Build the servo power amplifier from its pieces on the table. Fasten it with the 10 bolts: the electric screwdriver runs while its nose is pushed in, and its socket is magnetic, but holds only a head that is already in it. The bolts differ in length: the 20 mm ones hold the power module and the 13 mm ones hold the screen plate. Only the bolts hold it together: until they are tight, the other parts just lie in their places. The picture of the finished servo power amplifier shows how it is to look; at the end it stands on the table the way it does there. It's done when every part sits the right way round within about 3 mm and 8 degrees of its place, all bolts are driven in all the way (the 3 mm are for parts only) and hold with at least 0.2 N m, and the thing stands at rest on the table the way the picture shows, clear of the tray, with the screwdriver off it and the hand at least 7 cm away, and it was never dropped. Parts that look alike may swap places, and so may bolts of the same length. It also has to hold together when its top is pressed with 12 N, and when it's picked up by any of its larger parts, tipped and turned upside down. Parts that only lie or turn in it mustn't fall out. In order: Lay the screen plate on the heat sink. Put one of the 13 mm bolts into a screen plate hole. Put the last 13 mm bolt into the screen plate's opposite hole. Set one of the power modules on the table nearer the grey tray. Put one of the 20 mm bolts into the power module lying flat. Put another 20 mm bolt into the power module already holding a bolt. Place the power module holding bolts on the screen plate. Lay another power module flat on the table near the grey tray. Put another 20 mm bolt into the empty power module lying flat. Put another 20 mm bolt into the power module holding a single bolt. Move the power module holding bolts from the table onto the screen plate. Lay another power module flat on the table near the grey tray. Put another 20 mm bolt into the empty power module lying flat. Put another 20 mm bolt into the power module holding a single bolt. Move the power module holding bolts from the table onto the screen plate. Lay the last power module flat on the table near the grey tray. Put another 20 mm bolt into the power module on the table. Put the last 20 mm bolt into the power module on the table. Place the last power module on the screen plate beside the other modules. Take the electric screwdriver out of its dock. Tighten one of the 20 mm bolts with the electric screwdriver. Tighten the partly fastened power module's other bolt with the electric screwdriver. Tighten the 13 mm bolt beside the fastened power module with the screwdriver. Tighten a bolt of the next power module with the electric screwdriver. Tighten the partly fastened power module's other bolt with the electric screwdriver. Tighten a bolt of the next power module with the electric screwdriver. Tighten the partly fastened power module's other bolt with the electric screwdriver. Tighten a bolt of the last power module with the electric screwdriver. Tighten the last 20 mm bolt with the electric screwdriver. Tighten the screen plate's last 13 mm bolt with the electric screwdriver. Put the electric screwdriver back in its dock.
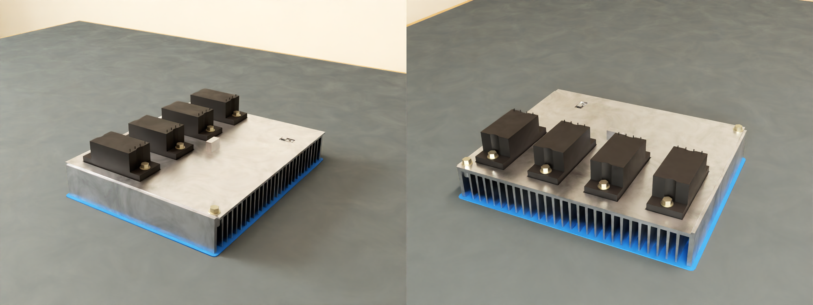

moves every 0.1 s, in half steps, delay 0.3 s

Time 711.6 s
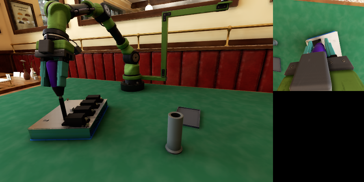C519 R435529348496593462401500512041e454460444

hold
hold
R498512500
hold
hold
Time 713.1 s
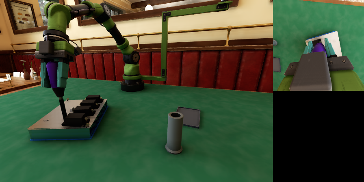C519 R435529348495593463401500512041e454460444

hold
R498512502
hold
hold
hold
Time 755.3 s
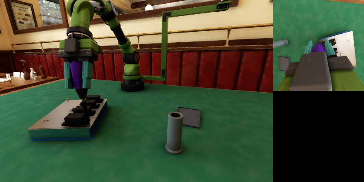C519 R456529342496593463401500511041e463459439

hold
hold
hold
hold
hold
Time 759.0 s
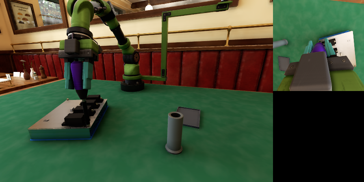C519 R457529342496593464401500511041e462460439

hold
hold
hold
hold
hold
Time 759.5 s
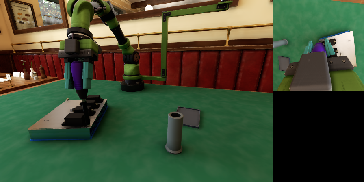C519 R457529342496593463401500511041e462460439

hold
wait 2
R498510500
R498512500
R498514500
R498514500
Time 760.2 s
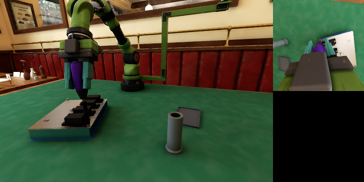C519 R457529342496593463401500511041e462460439

hold
R498516500
hold
R500518500
hold
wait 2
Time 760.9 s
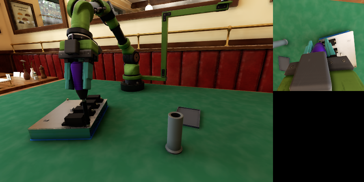C519 R457530342496593463401500511041e462460439

hold
R498520500
hold
hold
R498522500
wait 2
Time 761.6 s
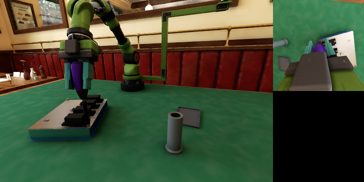C519 R457530342496593463401500511041e462460439

hold
R498524500
hold
hold
hold
hold
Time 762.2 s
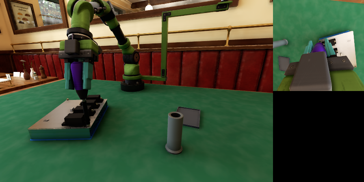C519 R457530342496593463401500511041e462460439

R498526500
hold
hold
hold
hold
hold
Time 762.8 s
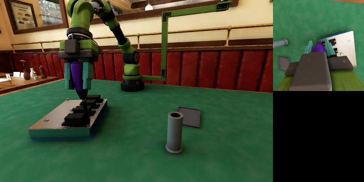C519 R457530342496593463401500511041e462460439

hold
hold
hold
hold
hold
R498524500
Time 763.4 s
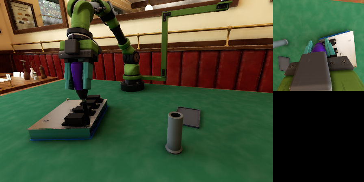C519 R457530342496593463401500511041e462460439

R498522500
R498516500
R498510500
R498500500
R498486500
R498476500
R498468500
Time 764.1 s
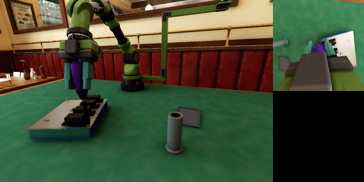C519 R457530342496593463401500511041e462460439

R500466500
R500468500
R502474500
R502482500
hold
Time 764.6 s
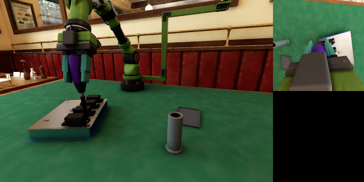C519 R456524342496593463401500511041e463459440

R500496500
hold
hold
hold
hold
hold
